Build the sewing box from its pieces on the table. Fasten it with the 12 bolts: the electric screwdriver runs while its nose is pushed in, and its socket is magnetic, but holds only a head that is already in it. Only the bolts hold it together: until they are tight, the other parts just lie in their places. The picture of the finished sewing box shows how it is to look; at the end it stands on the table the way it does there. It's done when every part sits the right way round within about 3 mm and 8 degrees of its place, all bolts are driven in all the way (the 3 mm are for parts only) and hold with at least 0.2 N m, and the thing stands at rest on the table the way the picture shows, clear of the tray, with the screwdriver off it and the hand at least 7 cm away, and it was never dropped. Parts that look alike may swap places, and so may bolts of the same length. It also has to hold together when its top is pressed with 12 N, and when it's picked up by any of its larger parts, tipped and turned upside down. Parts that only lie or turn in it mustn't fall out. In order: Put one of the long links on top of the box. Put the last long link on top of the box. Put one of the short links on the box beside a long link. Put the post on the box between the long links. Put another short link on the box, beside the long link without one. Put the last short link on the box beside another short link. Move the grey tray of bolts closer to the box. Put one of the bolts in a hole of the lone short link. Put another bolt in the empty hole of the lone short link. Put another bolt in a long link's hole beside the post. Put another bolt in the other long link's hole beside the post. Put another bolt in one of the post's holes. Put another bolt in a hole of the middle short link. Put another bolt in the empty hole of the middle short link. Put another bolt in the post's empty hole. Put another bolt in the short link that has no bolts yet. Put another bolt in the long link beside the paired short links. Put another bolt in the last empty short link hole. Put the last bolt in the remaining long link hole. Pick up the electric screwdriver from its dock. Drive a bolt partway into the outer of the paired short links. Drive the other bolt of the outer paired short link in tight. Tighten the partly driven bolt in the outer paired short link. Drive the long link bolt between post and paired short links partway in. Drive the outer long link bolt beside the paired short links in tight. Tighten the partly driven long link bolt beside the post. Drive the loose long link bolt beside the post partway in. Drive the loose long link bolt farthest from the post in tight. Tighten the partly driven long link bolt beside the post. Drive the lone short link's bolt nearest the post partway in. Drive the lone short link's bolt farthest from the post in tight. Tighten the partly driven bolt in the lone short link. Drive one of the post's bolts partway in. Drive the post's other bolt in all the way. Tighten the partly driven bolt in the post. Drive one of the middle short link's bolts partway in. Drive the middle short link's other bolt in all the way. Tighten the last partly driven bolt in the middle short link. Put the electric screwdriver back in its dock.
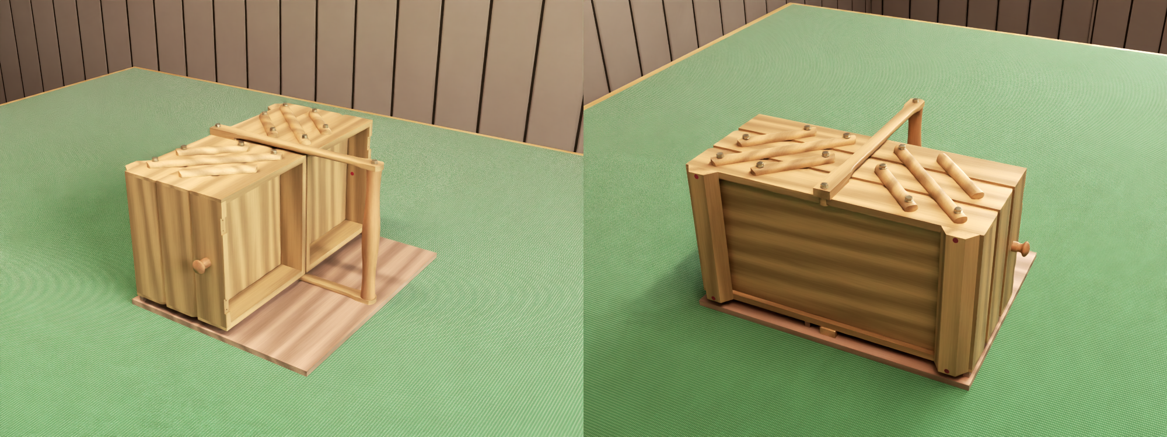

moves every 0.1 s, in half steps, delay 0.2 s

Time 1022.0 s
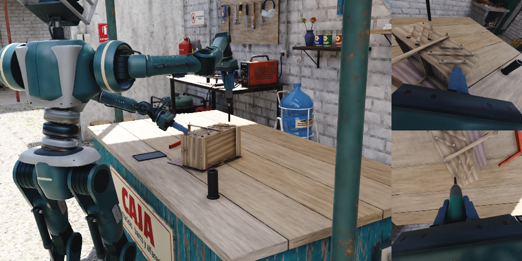C514 R537565708513599509443499582032e506530634 L486609687587546482479500402000e367561704

hold
hold
hold
hold
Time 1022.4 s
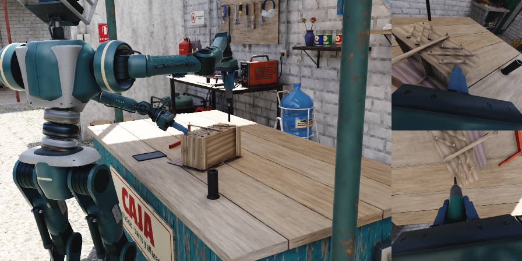C514 R537565708513599509443499582032e506530634 L486609687587546482479500402000e367561704

hold
hold
hold
hold
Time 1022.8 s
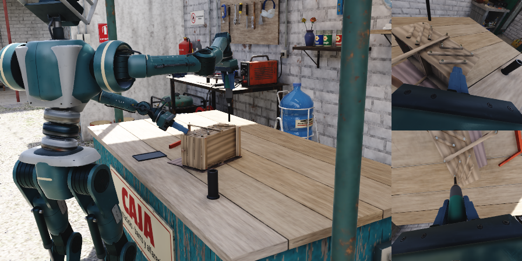C514 R537565708513599509443499582032e506530634 L486609687587546482479500402000e367561704

hold
hold
hold
hold
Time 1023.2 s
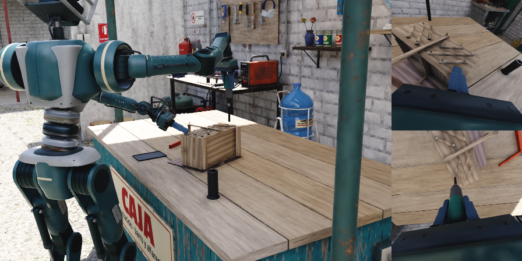C514 R537565708513599509443499582032e506530634 L486609687587546482479500402000e367561704

hold
hold
hold
hold
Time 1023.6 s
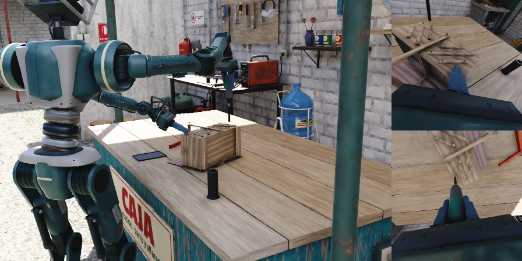C514 R537565708513599509443499582032e506530634 L486609687587546482479500402000e367561704

hold
hold
hold
hold
